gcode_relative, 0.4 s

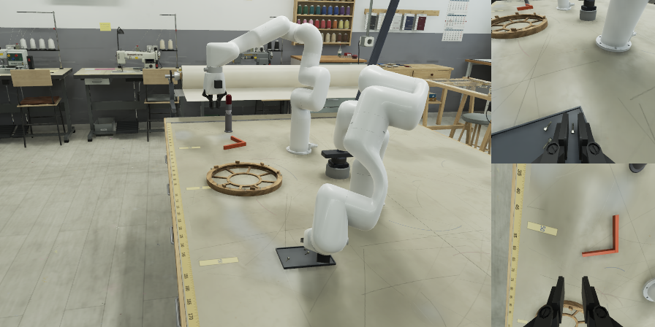R 469 -431 231, 0 0 -100, -97 -25 0, 24. L 306 562 41, -28 -77 -57, -94 35 0, 12. Camera 728 1462 645, -20 -91 -35, -98 21 2

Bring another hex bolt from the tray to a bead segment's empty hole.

T2 G91 G1 X-0.1 Y0.6 Z-7.6
